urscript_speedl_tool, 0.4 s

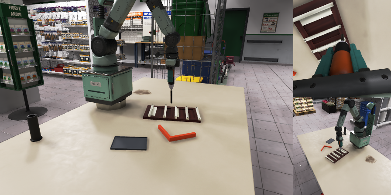R 141 249 1084, 2 99 15, 30 -15 94, 36. Camera 450, 0 32 95, 100 0 0

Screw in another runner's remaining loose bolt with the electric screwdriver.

speedl(in_tool([0.052, 0.035, 0.005, 0.28, 0.05, 0.01]), a=5)
rq_move(251)
